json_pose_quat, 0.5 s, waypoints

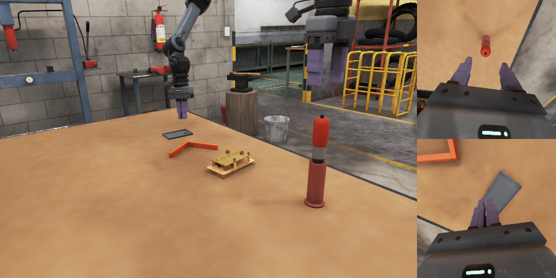R 320 -366 87, 7 13 -99, 66 -75 -5, 8. L 288 300 303, 0 0 -100, -100 -3 0, 62. Base. Camera 819 714 400, -47 -82 -33, -86 51 -4
{"right": {"position": [0.320, -0.366, 0.087], "rotation": [0.046, -0.934, -0.350, -0.056], "gripper": 0.008}, "left": {"position": [0.288, 0.300, 0.303], "rotation": [0.001, 0.716, -0.698, 0.001], "gripper": 0.062}, "base": [0.000, 0.000, 0.000]}

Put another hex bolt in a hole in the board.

{"right": {"position": [0.349, -0.225, 0.109], "rotation": [0.194, -0.855, -0.406, -0.260], "gripper": 0.000}}
